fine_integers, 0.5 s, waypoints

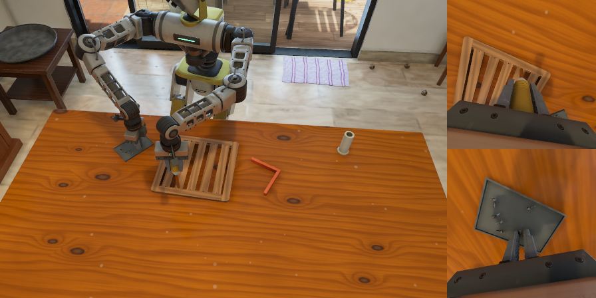R 451 -107 15, 0 0 -100, -99 -14 0, 11. L 595 140 144, 1 1 -100, 34 -94 0, 31. Base. Camera 1267 555 1171, -61 -21 -77, -32 95 0
45062,-10716,1504,-23676,20600,-44,1079,59509,13966,14383,-30867,-5478,-251,3132,0,0,0

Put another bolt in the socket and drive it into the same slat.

45036,-10635,1306,-23661,20591,-13,0,59515,13962,14282,-30884,-5482,-217,2128,-1,4,1
